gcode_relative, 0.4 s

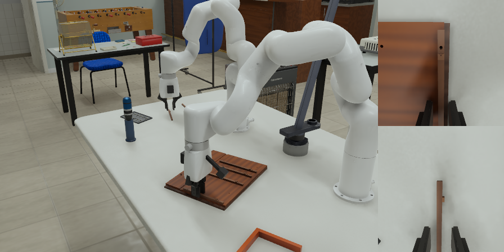R 248 -663 53, 0 0 -100, -95 32 0, 26. L 516 91 43, 0 2 -100, 90 43 1, 20. Camera 1018 978 688, -44 -81 -39, -88 48 -3

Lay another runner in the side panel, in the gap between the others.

T1 G91 G1 X-0.9 Y-6.1 Z-8.9 A0.1 B0.0 C-0.6 S26.0
